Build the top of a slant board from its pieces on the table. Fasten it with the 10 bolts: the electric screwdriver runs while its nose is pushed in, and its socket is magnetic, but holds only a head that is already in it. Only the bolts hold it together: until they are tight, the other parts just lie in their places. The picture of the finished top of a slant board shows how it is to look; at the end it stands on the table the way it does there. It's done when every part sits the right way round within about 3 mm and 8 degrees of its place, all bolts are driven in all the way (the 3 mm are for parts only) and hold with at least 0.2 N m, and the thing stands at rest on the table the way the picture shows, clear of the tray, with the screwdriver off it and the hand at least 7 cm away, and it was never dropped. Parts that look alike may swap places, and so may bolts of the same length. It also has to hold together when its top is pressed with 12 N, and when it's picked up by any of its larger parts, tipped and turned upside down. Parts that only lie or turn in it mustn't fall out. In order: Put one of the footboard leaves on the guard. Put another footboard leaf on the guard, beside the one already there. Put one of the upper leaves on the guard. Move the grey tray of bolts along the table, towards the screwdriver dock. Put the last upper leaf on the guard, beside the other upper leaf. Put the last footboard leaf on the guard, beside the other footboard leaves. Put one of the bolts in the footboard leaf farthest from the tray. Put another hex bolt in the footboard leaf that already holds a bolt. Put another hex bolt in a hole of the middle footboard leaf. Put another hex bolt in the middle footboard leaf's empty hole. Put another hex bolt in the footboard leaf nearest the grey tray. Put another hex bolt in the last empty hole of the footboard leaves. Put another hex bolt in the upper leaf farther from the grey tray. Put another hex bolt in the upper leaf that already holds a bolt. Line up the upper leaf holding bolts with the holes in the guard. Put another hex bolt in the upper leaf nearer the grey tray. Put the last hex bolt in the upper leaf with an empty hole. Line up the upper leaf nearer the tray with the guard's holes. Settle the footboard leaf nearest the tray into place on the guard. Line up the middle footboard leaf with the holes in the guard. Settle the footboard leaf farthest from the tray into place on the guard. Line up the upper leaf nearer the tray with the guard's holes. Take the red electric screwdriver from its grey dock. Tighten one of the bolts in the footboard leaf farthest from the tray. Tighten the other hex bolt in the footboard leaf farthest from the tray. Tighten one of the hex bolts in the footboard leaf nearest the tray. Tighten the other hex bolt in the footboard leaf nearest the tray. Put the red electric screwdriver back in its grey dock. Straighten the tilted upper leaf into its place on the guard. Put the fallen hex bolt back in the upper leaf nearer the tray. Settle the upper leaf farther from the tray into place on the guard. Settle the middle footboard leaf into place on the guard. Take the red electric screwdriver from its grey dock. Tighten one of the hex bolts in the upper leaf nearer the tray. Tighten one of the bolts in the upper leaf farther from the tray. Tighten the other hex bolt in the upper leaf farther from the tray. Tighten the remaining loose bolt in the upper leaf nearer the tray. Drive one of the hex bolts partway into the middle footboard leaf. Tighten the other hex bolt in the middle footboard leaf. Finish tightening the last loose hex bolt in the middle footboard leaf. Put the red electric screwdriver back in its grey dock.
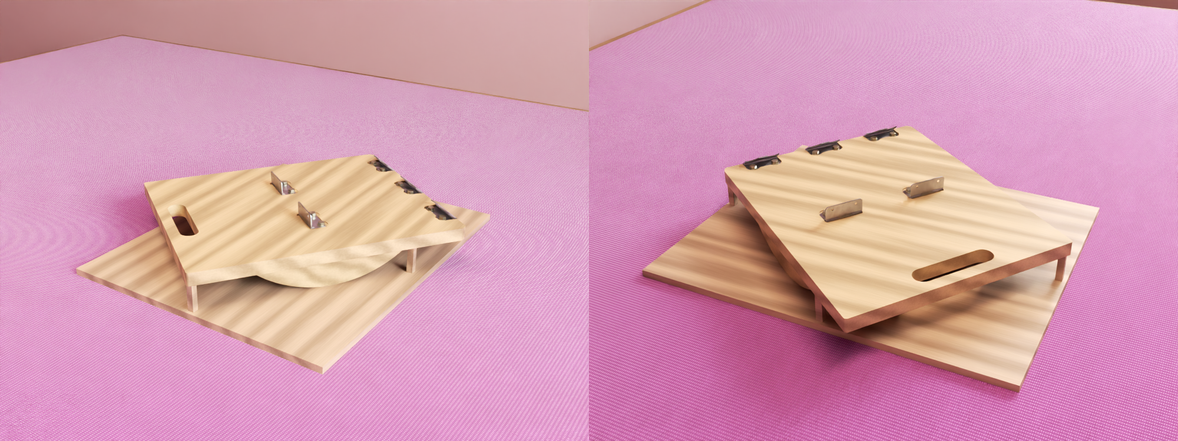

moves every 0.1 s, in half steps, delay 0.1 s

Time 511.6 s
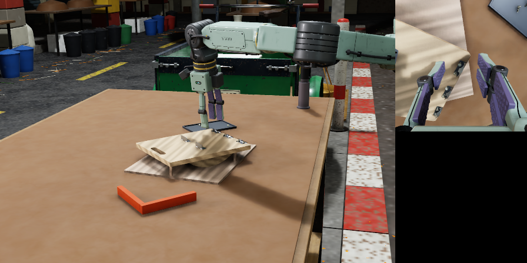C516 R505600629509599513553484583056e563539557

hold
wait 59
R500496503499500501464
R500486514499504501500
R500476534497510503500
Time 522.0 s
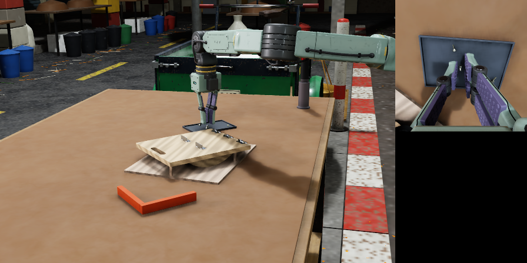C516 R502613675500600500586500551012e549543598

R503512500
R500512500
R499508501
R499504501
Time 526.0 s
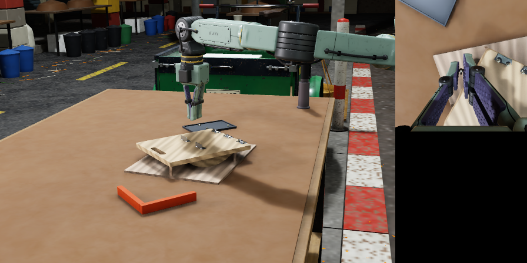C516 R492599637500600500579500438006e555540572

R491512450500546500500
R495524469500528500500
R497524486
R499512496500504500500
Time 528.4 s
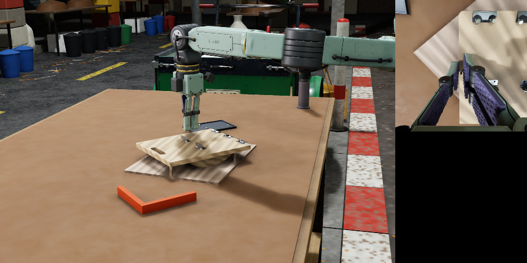C516 R489603625500600500552500415006e557543566

R500514500
R500514500
R501508501
hold
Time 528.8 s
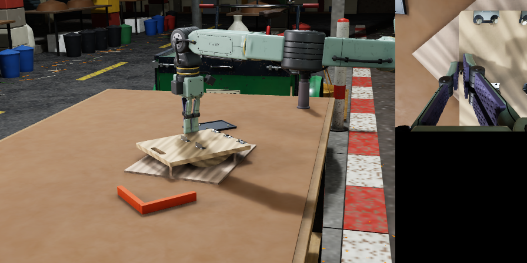C516 R489605625500600500552500415006e557544566

R500500500500500500512
hold
hold
hold
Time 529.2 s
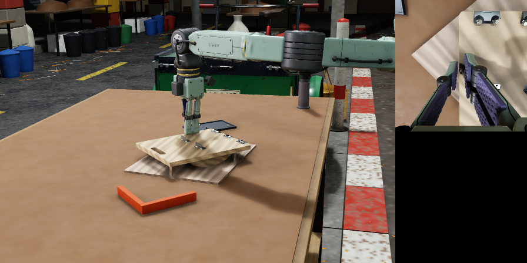C516 R490606625500600500552500415015e557544566

R500496500
R500484500500498500500
R500478500500486500500
R500486503500464500500
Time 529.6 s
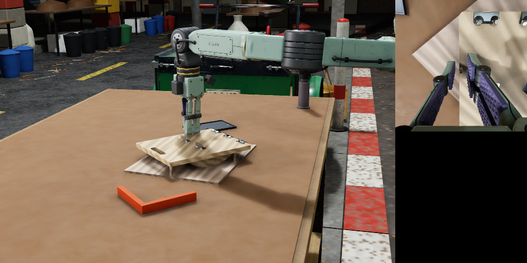C516 R490604626500600500552500415019e557543566

R499496504500442500500
R496500504500426500500
R494500503500418500500
R496498501500416500500
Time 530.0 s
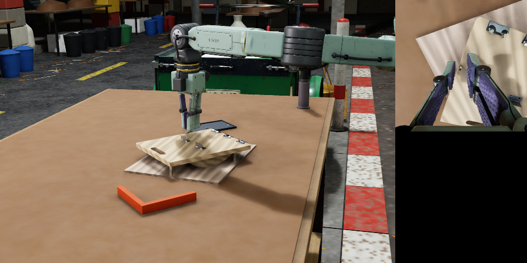C516 R489602626500600500580500440019e557542566

R496498501500414500500
R494498500500412500500
R494500500500414500500
R494500500500414500500
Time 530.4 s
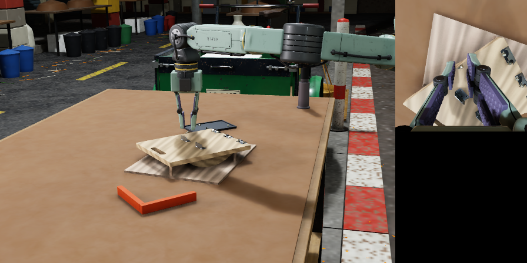C516 R488602626500600500600500498019e557540568

R496500499500414500500
R496500499500412500500
R497500497500414500500
R497500497500416500500
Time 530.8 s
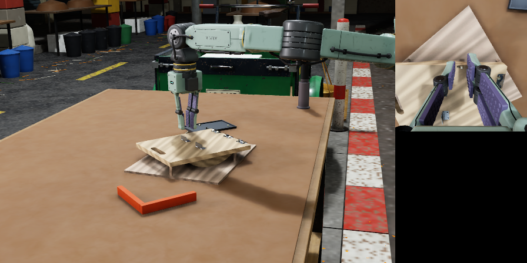C516 R487602626500600500582500558019e557539569

R497500494500414500500
R499500496500414500500e501498499
R499498496500414500500
R499498496500416500500
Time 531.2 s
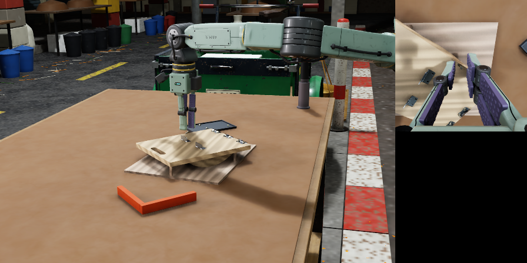C516 R487602625500600500532500595019e557538569

R499498496500414500500
R501500496500414500500
R501502496496426510500
R506508500484450532500
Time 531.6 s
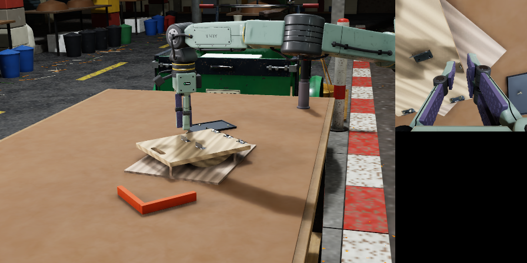C516 R487602624500600500470500595019e557536568

R508510503472474552500
R508508506467490560500e516448499
R507508504465498559500e503478506
R507508504464500558500e493494518
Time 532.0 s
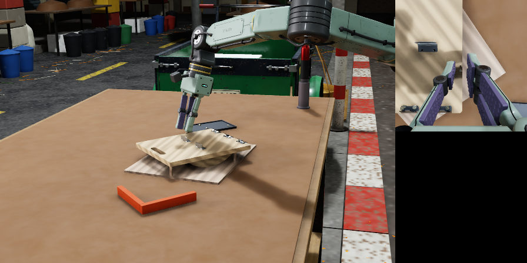C516 R488604625470593481448500585019e561526567

R510508504465500556500e484518527
R508506506465500556500e477526539
R506508506465500556500
R503506506467500552500
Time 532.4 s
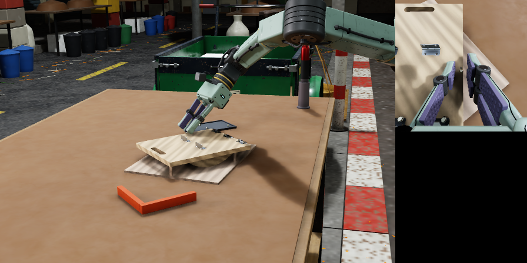C516 R490605625436566461448500585019e558529572

R504508504473500546500
R504506501478500535500e481516561
R504504501484500524500
hold
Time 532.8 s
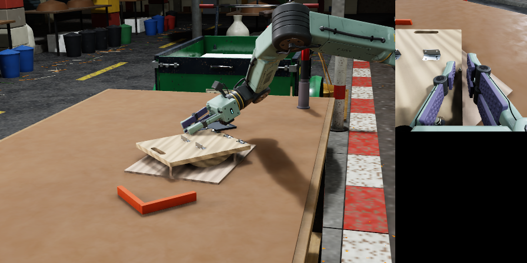C516 R491606626419532451449500586019e553533585

hold
R499500499500500500500
hold
hold
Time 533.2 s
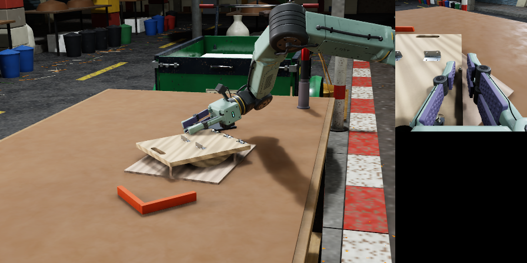C516 R491607627417526450449500586019e552533588

hold
hold
hold
hold
